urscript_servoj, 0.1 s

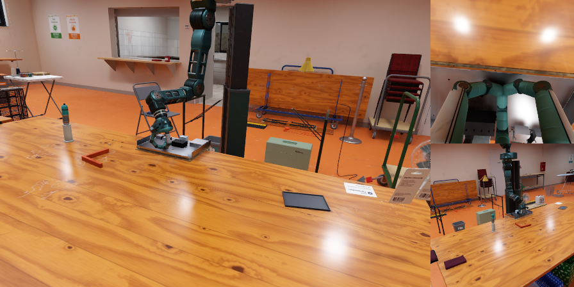R joints -41 3 87 40 -86 94, 275 262 20, 0 0 -100, 57 -82 0, 0, tips 0 -7 136, 8 4 136, -7 4 136. Torso joints 753. Base. Camera 194 1501 494, -13 -93 -34, -99 12 5
servoj([-0.7140, 0.0443, 1.5187, 0.6966, -1.4957, 1.6463])
rq_move(255)
set_thumb([0.000, -0.007, 0.136])
set_index([0.008, 0.004, 0.136])
set_middle([-0.007, 0.004, 0.136])
set_torso([0.753])
set_base([0.000, 0.000, 0.0000])

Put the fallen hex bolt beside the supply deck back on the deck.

servoj([-0.7107, 0.0471, 1.4880, 0.6984, -1.4758, 1.6247])
set_thumb([0.000, -0.005, 0.134])
set_index([0.003, 0.001, 0.133])
set_middle([-0.003, 0.001, 0.133])
set_base([0.000, 0.000, -0.0001])
